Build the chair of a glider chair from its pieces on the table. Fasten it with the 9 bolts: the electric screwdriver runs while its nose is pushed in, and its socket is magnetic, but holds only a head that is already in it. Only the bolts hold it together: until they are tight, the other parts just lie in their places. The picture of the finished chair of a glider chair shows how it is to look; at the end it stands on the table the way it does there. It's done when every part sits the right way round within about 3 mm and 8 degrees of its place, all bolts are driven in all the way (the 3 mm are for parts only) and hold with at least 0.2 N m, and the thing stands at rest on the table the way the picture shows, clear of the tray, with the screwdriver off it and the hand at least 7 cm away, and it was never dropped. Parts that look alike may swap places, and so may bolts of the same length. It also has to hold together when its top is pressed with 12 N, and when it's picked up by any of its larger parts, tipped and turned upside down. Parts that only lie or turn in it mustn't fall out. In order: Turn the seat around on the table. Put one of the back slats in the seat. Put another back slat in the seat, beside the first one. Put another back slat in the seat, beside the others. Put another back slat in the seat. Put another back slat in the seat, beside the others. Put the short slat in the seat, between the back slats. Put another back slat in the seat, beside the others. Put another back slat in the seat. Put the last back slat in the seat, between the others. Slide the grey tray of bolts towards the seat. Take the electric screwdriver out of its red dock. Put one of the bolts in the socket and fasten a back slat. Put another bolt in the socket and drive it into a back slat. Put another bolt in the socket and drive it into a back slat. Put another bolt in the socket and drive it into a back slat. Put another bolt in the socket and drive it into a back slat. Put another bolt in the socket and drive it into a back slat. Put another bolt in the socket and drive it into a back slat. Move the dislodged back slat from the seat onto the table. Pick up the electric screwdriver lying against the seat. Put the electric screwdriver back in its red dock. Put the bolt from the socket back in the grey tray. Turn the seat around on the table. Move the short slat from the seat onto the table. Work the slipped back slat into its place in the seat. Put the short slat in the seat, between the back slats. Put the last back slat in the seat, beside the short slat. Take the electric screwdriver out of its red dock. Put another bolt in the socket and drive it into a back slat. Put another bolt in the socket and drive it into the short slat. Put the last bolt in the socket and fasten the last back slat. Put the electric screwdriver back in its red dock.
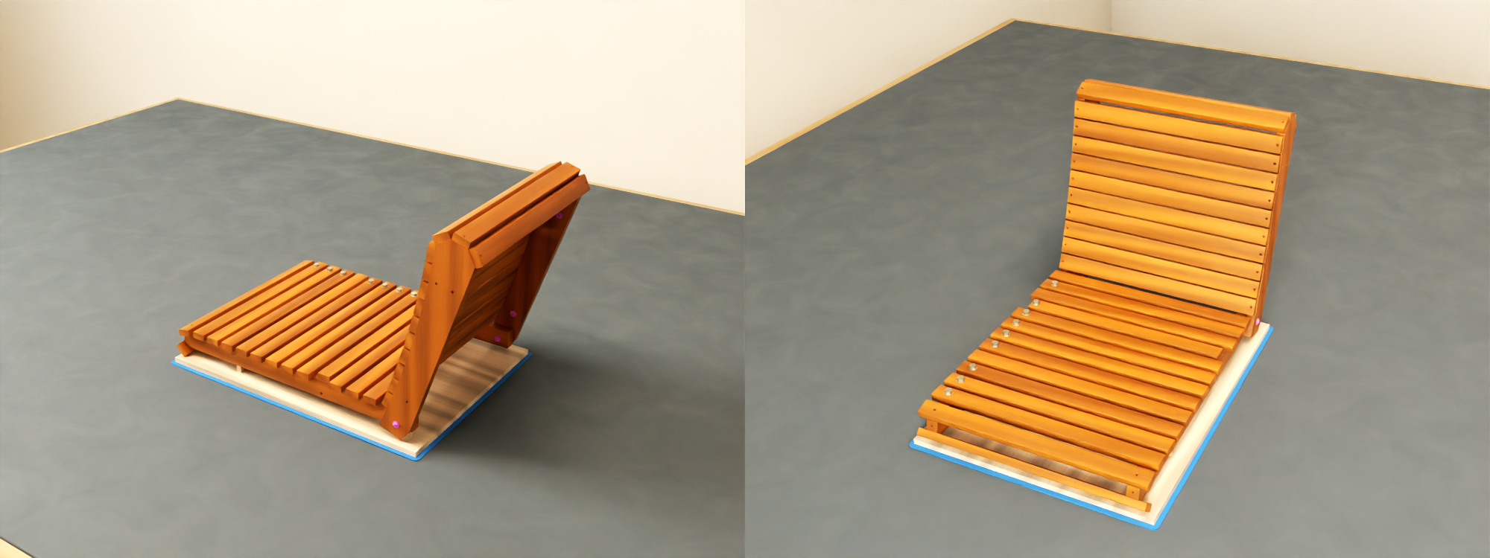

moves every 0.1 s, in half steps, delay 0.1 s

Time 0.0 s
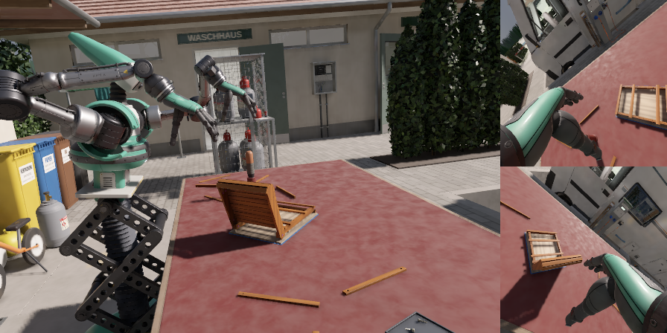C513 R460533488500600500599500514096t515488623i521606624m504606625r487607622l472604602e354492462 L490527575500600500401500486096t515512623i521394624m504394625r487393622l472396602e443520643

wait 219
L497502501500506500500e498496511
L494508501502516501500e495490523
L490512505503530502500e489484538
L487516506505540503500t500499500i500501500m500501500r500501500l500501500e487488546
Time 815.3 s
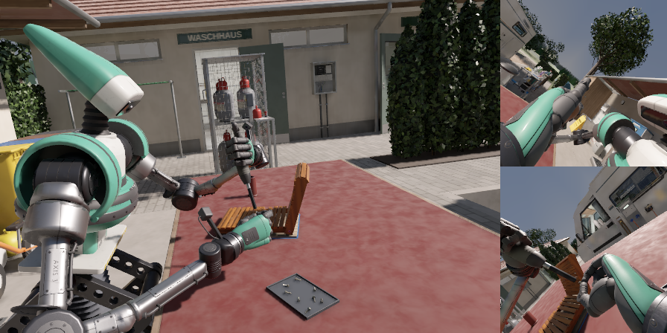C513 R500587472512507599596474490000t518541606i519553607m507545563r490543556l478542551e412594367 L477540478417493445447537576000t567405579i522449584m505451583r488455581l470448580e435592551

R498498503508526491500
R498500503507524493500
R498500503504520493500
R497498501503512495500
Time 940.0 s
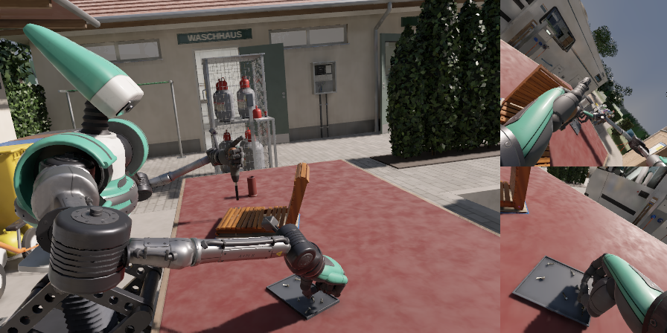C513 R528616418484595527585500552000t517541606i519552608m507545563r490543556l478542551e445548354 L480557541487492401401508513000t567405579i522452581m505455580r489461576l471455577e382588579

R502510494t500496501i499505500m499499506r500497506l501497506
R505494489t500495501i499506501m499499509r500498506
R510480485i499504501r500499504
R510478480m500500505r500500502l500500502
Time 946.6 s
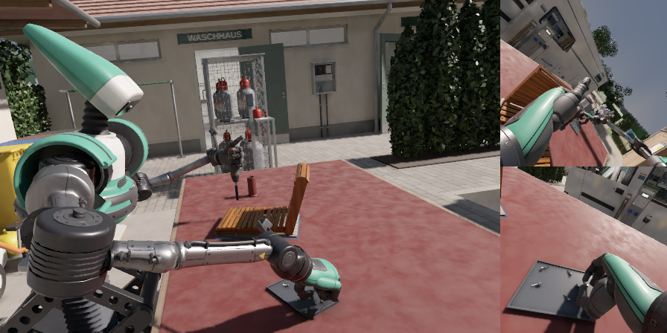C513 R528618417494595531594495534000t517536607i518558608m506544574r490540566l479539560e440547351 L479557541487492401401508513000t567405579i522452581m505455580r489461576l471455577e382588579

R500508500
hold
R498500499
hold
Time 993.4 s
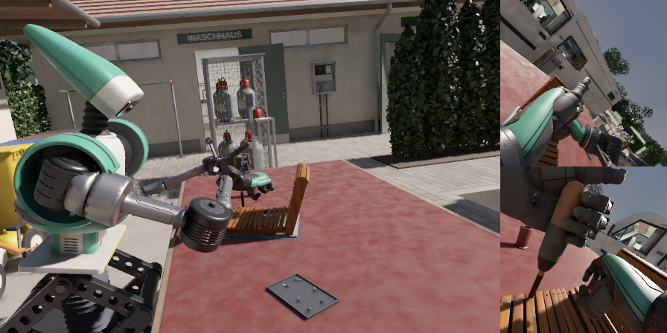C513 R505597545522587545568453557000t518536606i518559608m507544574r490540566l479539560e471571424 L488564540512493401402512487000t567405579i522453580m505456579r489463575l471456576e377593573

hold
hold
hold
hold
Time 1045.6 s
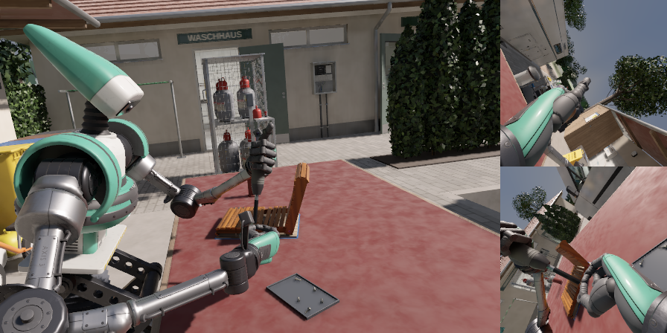C513 R497587451470496595593522530000t517540606i519554607m507545563r490543556l478542551e417579354 L496535451443461428419514557000t566405579i521455579m505457578r489464574l472458575e438594538

Rt500497500i499503500
Rm500499503r500499502l501499502
R501498496m500499506r500499504l500499503 L499494502
R503500485i500501500r500497505l501498506 L501484506500498500500
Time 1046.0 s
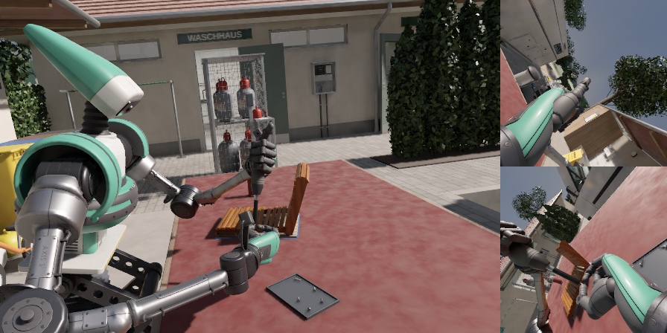C513 R497587451470496595593522530000t517536606i518557608m507545563r490543556l478542551e417579354 L496535451443461428419514557000t566405579i521455579m505457578r489464574l472458575e438594538

R509496479497500498500m499500506r500499506l500499504 L503478517500496500500
R512480489489500491500m499500502 L503482535503490499500
R515464510479502484500m500500502r500501504l500500502 L502492556506484499500
R514458540470504476500m500500502r500500502 L500502574508478498500e467502569
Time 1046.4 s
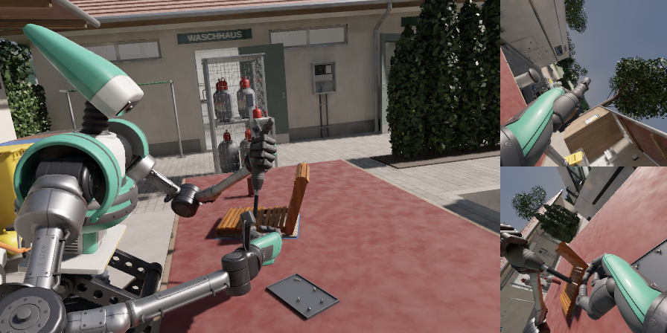C513 R499586448470500595593521530000t517536606i518558608m506544570r490541563l478540556e417577353 L497532454445461426417514554000t566405579i521455579m505457578r489464574l472458575e438594540

R513462561465504473500r500500502 L500508584508474498500
R509470570462504470500m500500502l501500501 L500514584508474498500
R506476571462504470500m500500502r500499501l501500501 L500514581507474500500
R506482571462504470500m500500502e566472517 L498516580508474498500
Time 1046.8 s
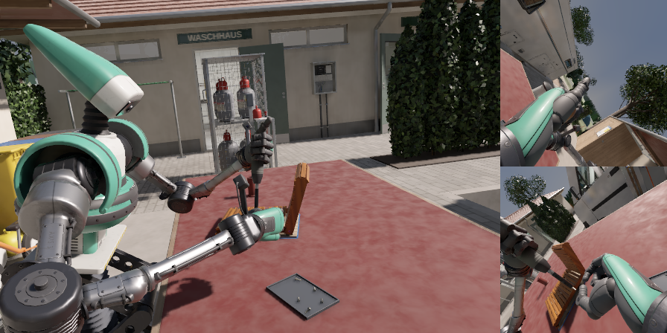C513 R502580458474526593596511524000t517536606i518558608m506543572r490541565l478540558e428566351 L498534469458466416409512540000t566405579i521455579m505457578r489464574l472458575e430595554

R507486574462504470500m500500502l500500501 L497516582508474498500
R509488578461506468500l500499501 L495516585508472498500e437492559
R511492581458508465500 L495518588510472499500
R512494584456508464500 L497518589510470499500
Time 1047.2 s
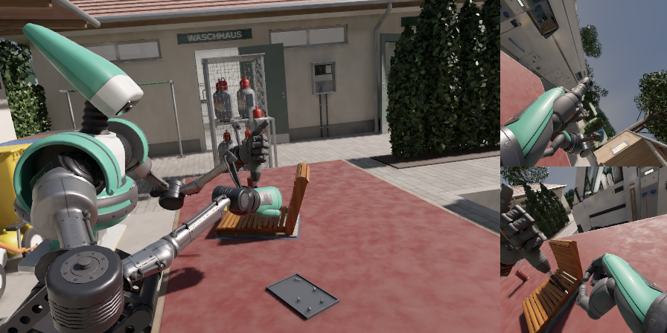C513 R503578473484553583598496521000t517536606i518558608m506543574r490540566l479539559e441566357 L498537485475471408403510523000t566405579i521455579m505457578r489464574l472458575e418594565

R511496586456506464500 L499520590510470499500
R508500586458506465500 L497520589508470498500
R508506586457506467500e574512610 L495520588508472498500
R507512588457506467500 L497518589510472499500
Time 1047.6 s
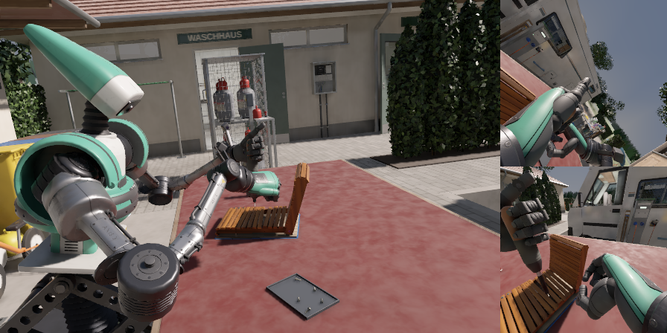C513 R507578489503577564596479521000t517536606i518558608m506543574r490540566l479539559e456574375 L499542503496477403400509502000t566405579i521455579m505457578r489464574l472458575e403592574

R508516586455504466500 L498518587510470499500
R505520584457504467500 L499518585510470499500
R505522580459504468500e538484611 L497518582508472498500e444490509
R504524574462504470500 L497518574507476500500
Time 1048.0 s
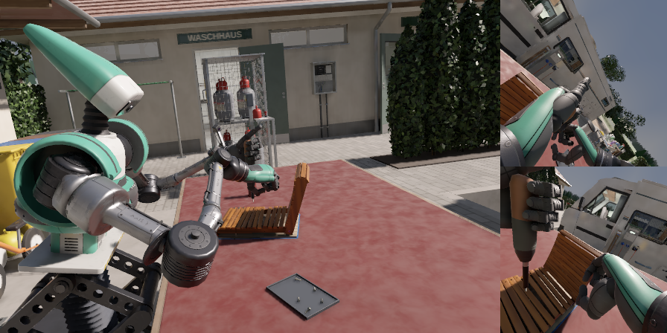C513 R509582507526590536589464527000t517536606i518558608m506543574r490540566l479539559e470573403 L499547523518484403403510480000t566405579i521455579m505457578r489464574l472458575e388589578

R506524568465504473500e522472594 L497520567507478500500
R505526558470504476500 L499522559507480500500
R505528551475502479500e507480569 L500522550506482499500
R503528540479502484500 L500526536504488501500
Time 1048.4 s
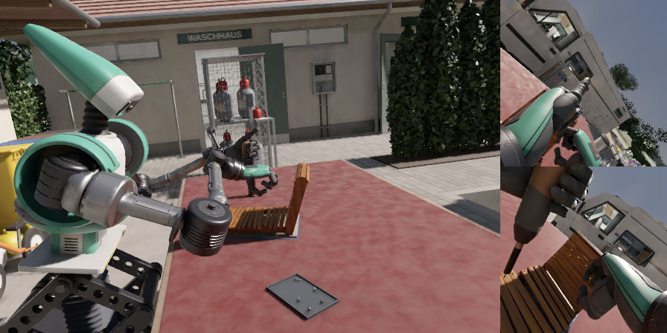C513 R511587518541590516583456533000t517536606i518558608m506543574r490540566l479539559e473569417 L499551535531487406406512467000t566405579i521455579m505457578r489464574l472458575e382589578

R501526532484502487500 L500528522503492499500
R500524522489500491500 L501526510
R498522513494500494500 L499522502
R499512504498500496500 L498512499502500501500
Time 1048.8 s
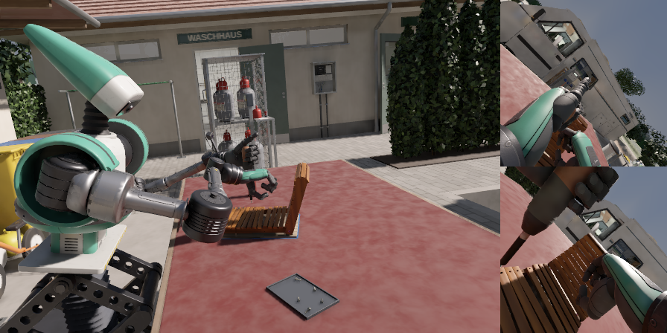C513 R512592525549587505579452538000t517536606i518558608m506543574r490540566l479539559e472568427 L500556540537489408409513461000t566405579i521455579m505457578r489464574l472458575e379592574

hold
R500500500
hold
L501498498502500501500
hold
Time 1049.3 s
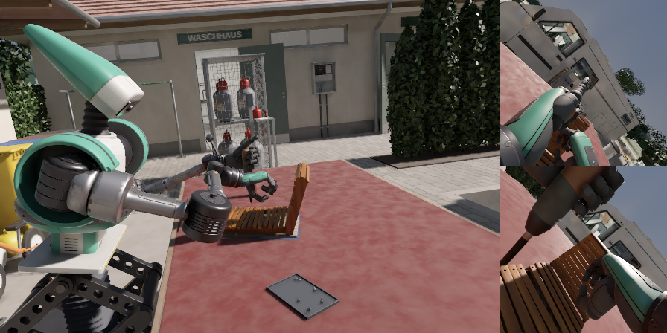C513 R512594525551586504579452538000t517536606i518558608m506543574r490540566l479539559e472568428 L499558540537489408409513461000t566405579i521455579m505457578r489464574l472458575e379593573

L498498499
hold
hold
hold
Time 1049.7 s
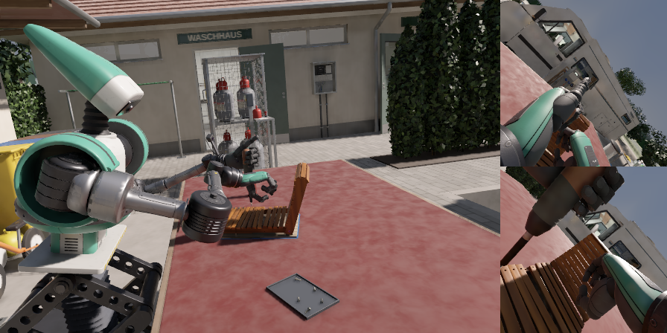C513 R512594525551586504579452538000t517536606i518558608m506543574r490540566l479539559e472568428 L499558540537489408409512461000t566405579i521455579m505457578r489464574l472458575e379593573

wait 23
L499502497503500499500
L499506494507500500500
L499510494507500500500
L498506496
L498506499
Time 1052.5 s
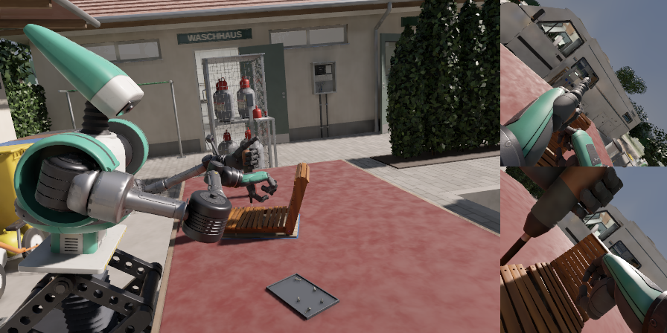C513 R512594525551586504579452538000t517536606i518558608m506543574r490540566l479539559e472568428 L499560540537492408409514462000t566405579i521455579m505457578r489464574l472458575e379593573

L498504499
L500504500
L499504497
hold
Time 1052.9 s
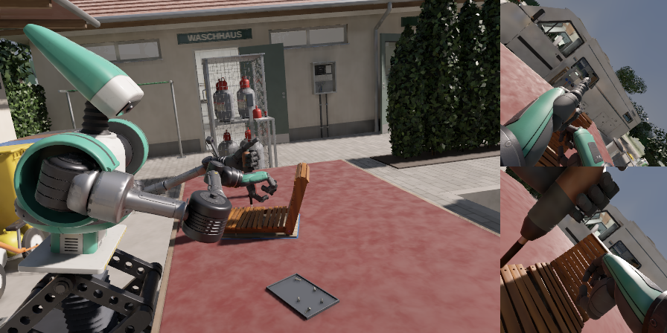C513 R512594525551586504579452538000t517536606i518558608m506543574r490540566l479539559e472568428 L499561540537492408409514462000t566405579i521455579m505457578r489464574l472458575e378594572

L498504499
hold
L500502500
hold
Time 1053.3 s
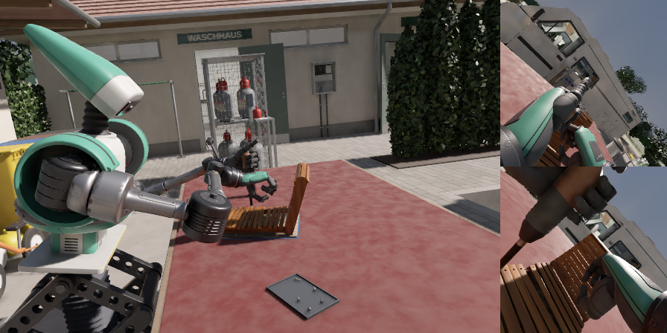C513 R512594525551586504579452538000t517536606i518558608m506543574r490540566l479539559e472568428 L499562539537492408409514462000t566405579i521455579m505457578r489464574l472458575e378594572

hold
hold
hold
hold
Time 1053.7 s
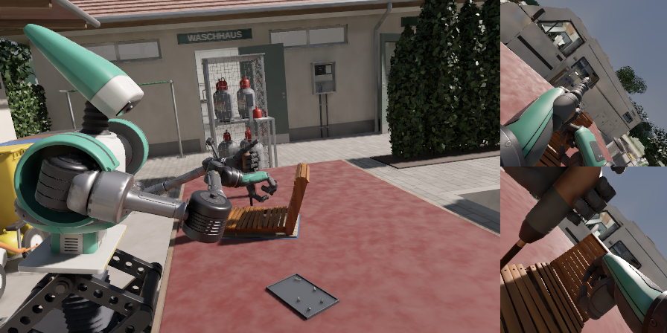C513 R512594525551586504579452538000t517536606i518558608m506543574r490540566l479539559e472568428 L499562539537492408409514462000t566405579i521455579m505457578r489464574l472458575e378594572

hold
hold
hold
hold
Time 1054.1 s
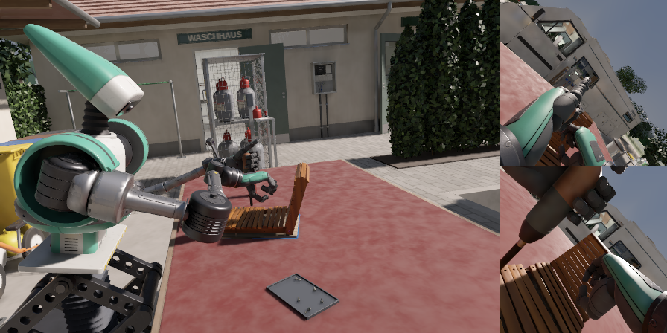C513 R512594525551586504579452538000t517536606i518558608m506543574r490540566l479539559e472568428 L499562539537492408409514462000t566405579i521455579m505457578r489464574l472458575e378594572

hold
hold
hold
hold
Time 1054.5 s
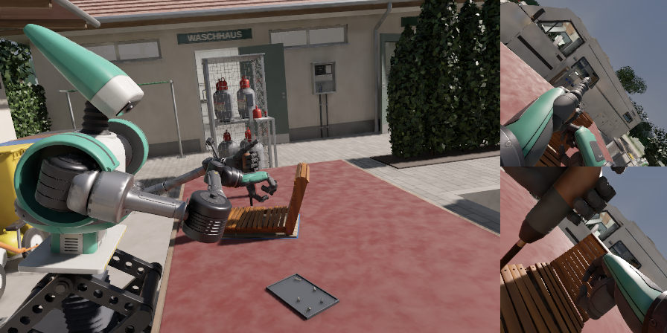C513 R512594525551586504579452538000t517536606i518558608m506543574r490540566l479539559e472568428 L499562539537492408409514462000t566405579i521455579m505457578r489464574l472458575e378594572

hold
hold
hold
hold
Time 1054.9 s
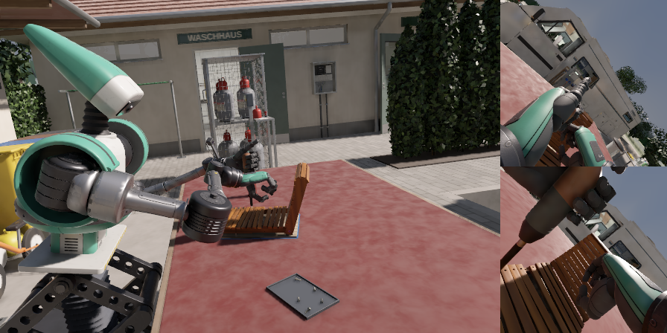C513 R512594525551586504579452538000t517536606i518558608m506543574r490540566l479539559e472568428 L499562539537492408409514462000t566405579i521455579m505457578r489464574l472458575e378594572

hold
hold
hold
hold
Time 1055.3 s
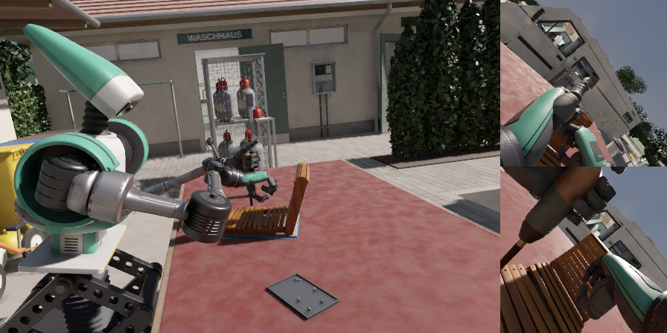C513 R512594525551586504579452538000t517536606i518558608m506543574r490540566l479539559e472568428 L499562539537492408409514462000t566405579i521455579m505457578r489464574l472458575e378594572

hold
hold
hold
hold
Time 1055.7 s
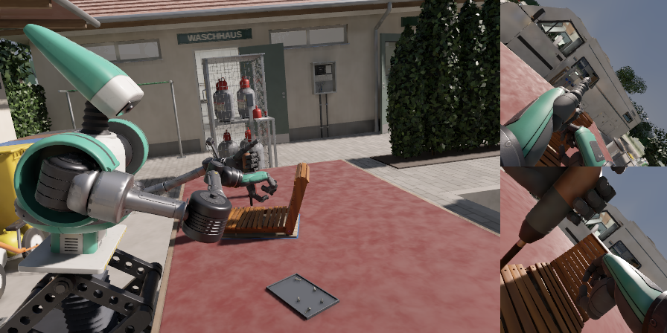C513 R512594525551586504579452538000t517536606i518558608m506543574r490540566l479539559e472568428 L499562539537492408409514462000t566405579i521455579m505457578r489464574l472458575e378594572

L500498500
hold
L503500499
hold
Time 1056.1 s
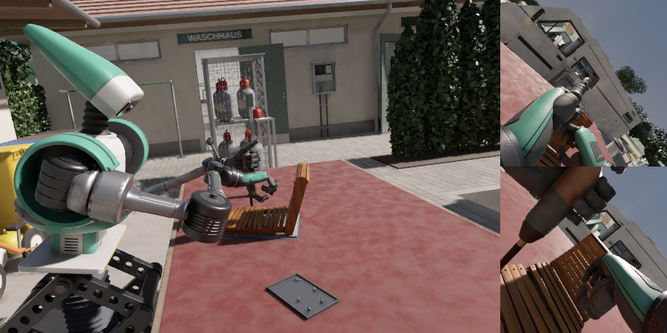C513 R512594525551586504579452538000t517536606i518558608m506543574r490540566l479539559e472568428 L500562539537492408409514462000t566405579i521455579m505457578r489464574l472458575e379594572

L500502500
L498502499
L498502499
L500502500
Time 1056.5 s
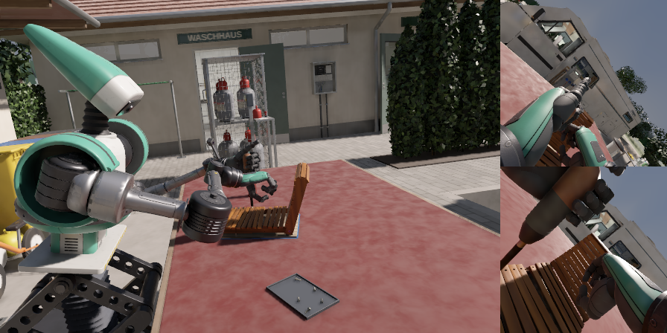C513 R512594525551586504579452538000t517536606i518558608m506543574r490540566l479539559e472568428 L500563539537492408409514462000t566405579i521455579m505457578r489464574l472458575e379595571

L500504500
hold
hold
hold
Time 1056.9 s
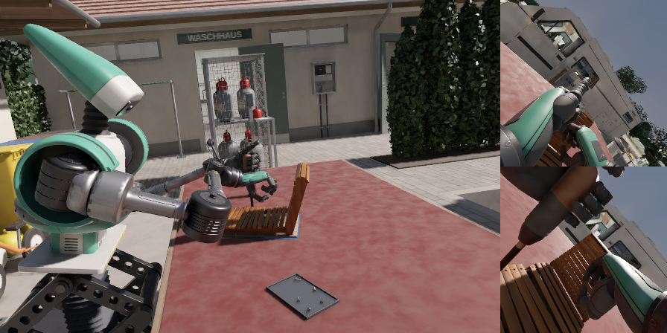C513 R512594525551586504579451538000t517536606i518558608m506543574r490540566l479539559e472568428 L500563539537492408409514462000t566405579i521455579m505457578r489464574l472458575e379595571

hold
hold
hold
hold
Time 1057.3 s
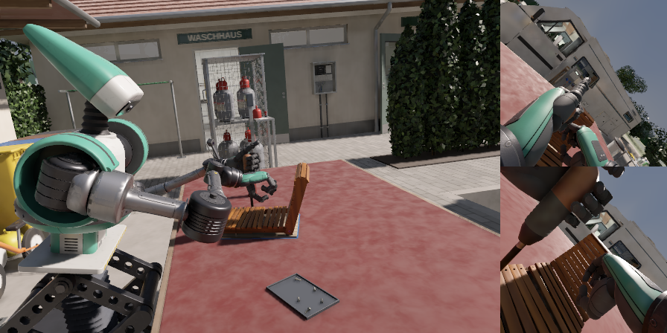C513 R512594525551586504579452538000t517536606i518558608m506543574r490540566l479539559e472568428 L500563539537492408409514462000t566405579i521455579m505457578r489464574l472457575e379595571

hold
hold
hold
hold
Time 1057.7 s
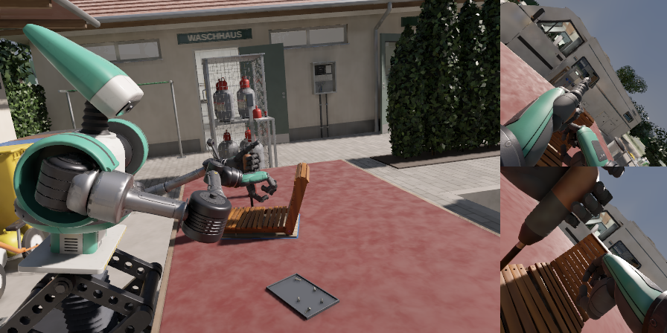C513 R512594525551586504579452538000t517536606i518558608m506543574r490540566l479539559e472568428 L500563539537492408409514462000t566405579i521455579m505457578r489464574l472457575e379595571

hold
hold
hold
hold
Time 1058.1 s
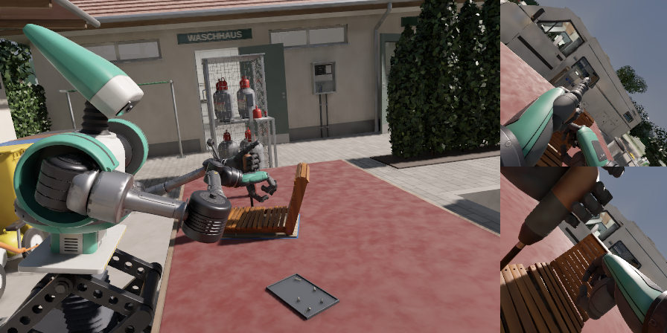C513 R512594525551586504579452538000t517536606i518558608m506543574r490540566l479539559e472568428 L500563539537492408409514462000t566405579i521455579m505457578r489464574l472457575e379595571

hold
hold
hold
hold
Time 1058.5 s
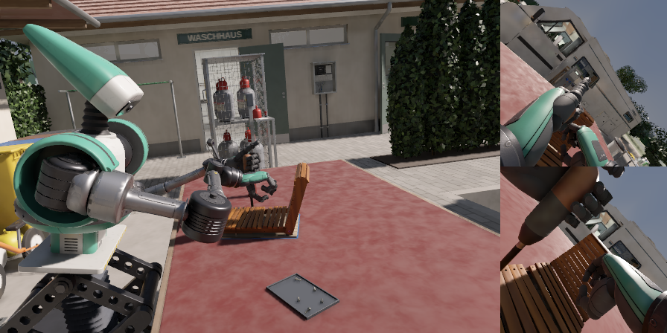C513 R512594525551586504579451538000t517536606i518558608m506543574r490540566l479539559e472568428 L500563539537492408409514462000t566405579i521455579m505457578r489464574l472457575e379595571

hold
hold
hold
hold
